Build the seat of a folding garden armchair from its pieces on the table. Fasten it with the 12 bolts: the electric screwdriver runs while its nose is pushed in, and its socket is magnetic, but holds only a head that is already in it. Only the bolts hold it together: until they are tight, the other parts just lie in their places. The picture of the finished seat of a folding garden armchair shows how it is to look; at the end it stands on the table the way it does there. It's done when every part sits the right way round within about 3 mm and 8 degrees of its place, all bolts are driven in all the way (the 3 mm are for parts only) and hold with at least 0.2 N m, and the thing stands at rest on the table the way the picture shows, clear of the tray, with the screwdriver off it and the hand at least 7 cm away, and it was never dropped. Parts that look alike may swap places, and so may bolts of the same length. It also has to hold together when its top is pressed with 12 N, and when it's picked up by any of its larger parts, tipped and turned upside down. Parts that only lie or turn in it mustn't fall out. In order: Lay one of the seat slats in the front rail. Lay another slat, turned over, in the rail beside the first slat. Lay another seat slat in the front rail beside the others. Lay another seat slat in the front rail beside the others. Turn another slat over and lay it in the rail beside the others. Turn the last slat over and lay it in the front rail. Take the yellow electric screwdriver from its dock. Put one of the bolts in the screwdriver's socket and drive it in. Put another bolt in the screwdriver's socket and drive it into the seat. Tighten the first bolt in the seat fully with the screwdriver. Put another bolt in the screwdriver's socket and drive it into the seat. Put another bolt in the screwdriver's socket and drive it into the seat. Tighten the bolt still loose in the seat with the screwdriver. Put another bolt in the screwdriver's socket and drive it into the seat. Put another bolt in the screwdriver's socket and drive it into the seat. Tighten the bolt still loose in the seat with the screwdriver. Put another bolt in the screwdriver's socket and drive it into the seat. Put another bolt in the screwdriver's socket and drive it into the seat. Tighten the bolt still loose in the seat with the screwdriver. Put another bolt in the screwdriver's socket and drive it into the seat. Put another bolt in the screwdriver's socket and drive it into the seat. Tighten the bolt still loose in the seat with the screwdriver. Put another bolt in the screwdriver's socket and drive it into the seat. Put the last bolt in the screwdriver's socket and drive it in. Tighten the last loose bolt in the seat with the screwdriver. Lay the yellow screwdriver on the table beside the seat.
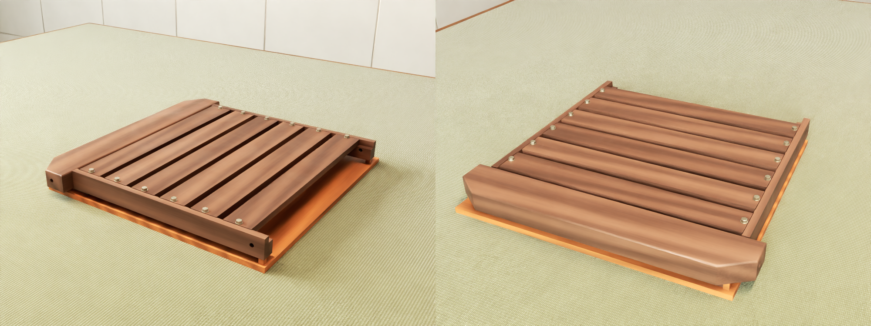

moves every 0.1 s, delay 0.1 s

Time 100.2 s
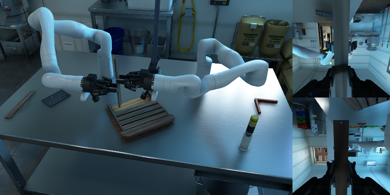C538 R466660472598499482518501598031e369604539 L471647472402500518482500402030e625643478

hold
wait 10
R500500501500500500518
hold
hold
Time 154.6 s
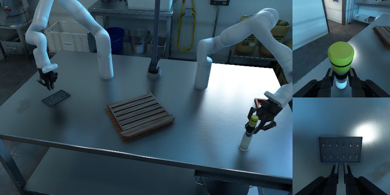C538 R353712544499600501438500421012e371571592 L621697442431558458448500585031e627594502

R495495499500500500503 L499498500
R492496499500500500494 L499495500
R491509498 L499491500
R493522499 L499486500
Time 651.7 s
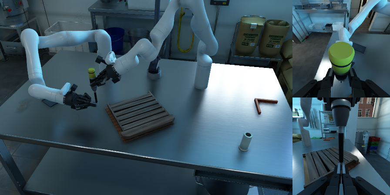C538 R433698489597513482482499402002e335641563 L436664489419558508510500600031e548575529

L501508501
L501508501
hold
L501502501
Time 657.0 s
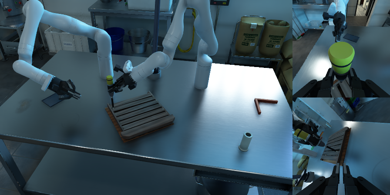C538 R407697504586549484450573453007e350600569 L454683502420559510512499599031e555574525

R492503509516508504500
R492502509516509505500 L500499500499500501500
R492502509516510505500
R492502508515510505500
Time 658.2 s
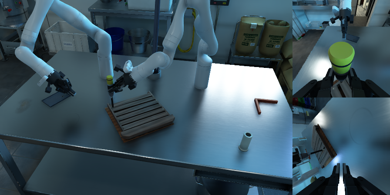C538 R396700515567573488433567532007e369581567 L454683502419558510512500599031e555574525

R492504509513513505500
R492504509512513505500
R492503508512513505500
R492503508512514505500
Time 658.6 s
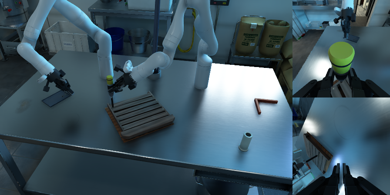C538 R393702518560579489438555556007e376577567 L454683502419558510512500599031e555574525

R493502508511514505500
R493503508511514506500
R493504509511514506500
R492503508510515506500
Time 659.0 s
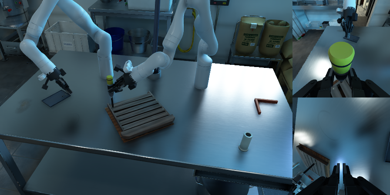C538 R389703522551585491448540576007e382573566 L454683502419558510512500599031e555574525

R492503508509515505500
R492503507509515505500
R491504509510515506500
R493502508509515506500
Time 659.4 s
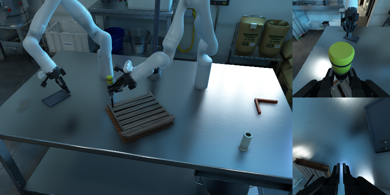C538 R386705525543590492465525590007e388571565 L454683502419558510512500599031e555574525

R493502509508516506500
R493503509508516506500
R492503508507516506500
R492504509507516506500
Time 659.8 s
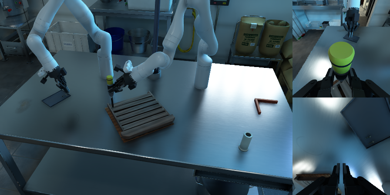C538 R383706529533594493486512598007e394568565 L454683502419558510512500599031e555574525

R492504510507516506500
R493503509506516506500
R491503509506517507500
R491504511506517507500
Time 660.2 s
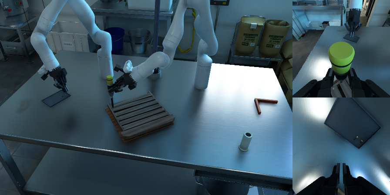C538 R379708533524597495510503599007e399566564 L454683502419558510512500599031e555574525

R491504511505517507500
R490505511504517506500
R490507510504517507500
R491509511504517507500
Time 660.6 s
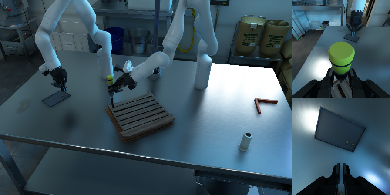C538 R375710538513599496535499594007e404566563 L454683502419558510512500599031e555574525

R493510510503517507500
R492512508503516507500
R494512505503515506500
R496512503502512505500
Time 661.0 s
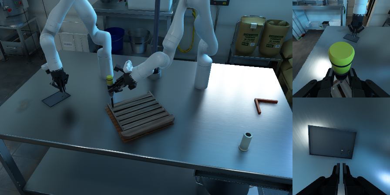C538 R371715541503600499556499583007e407567559 L454683502419558510512500599031e555574525

R498513502501507503500
R499514501500503502500
R499511501
R500507501500500500500
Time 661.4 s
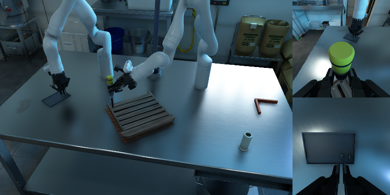C538 R371720542500600499562500579007e406570554 L454683502419558510512500599031e555574525

hold
hold
hold
hold
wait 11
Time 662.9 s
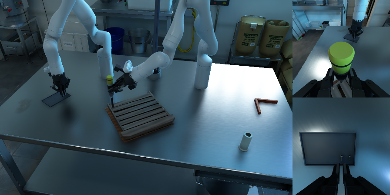C538 R371721542500600499562500579007e405570554 L454683502419558510512500599031e555574525

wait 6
R500501500 L499500501
R499503501 L499501503
R499505502 L498502504
R498506502 L498503504
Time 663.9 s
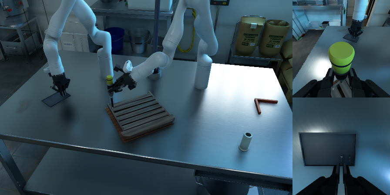C538 R370722542500600499562500579007e404571554 L453683503419558510512500599031e554574525

R498506501 L499503503
R499506501 L500503502
R499506500 L500502500
R500506500 L500502499
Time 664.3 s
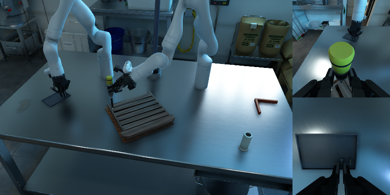C538 R370725542500600499562500579007e401572552 L453685504419558510512500599031e554575524

R500504500 L500502499
R500503500 L500501500
R500503500 L499501501
R500503500 L499501500
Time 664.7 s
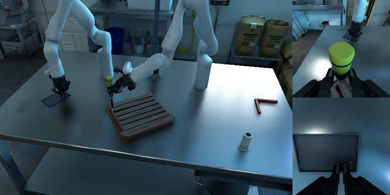C538 R370726542500600499562500579007e400573552 L453686504419558510512500599031e553575524

R500502501 L499501499
L500501498
L502502498
L503502499
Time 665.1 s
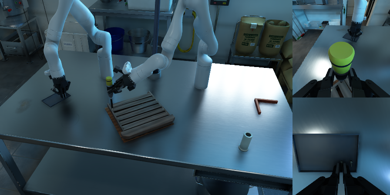C538 R370726542500600499562501579007e400573552 L453686503419558510512500599031e553575524

R500502501500500500495 L502502501
L500503503
L499503503
L498503502
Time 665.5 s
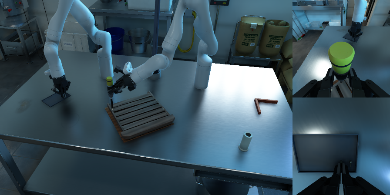C538 R370726543500600499562500579002e400573552 L453686504419558510512501599031e553575524

L498503500
L499503499
L501503498
L502503498
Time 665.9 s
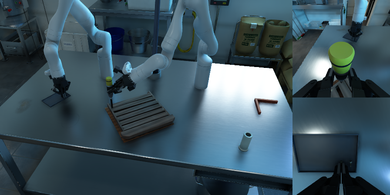C538 R370726543500600499562500579002e400573552 L453686503419558510512500599031e553575524

L502503499
L501504501
L501504501500500499500
L500503501
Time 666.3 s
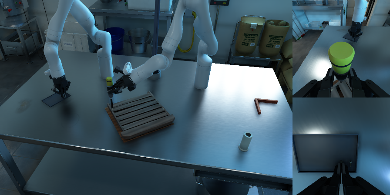C538 R370726543500600499562500579002e400573552 L453686503419558510512500599031e553576523

hold
hold
hold
hold
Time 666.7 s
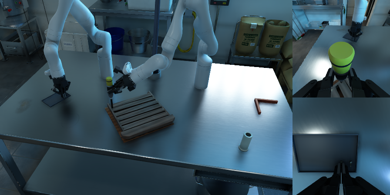C538 R370726543500600499562500579002e400573552 L453686503419558510512500599031e553575523

hold
hold
hold
hold
hold
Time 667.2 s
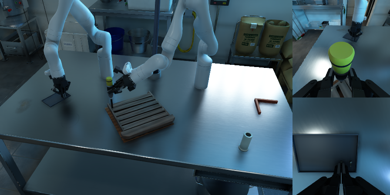C538 R370726543500600499562500579002e400573552 L453686503419558510512500599031e553575523

hold
L501503501
R500500500 L501501501
R500498500 L500499502
R500494500 L500498501
R500489499 L500498501
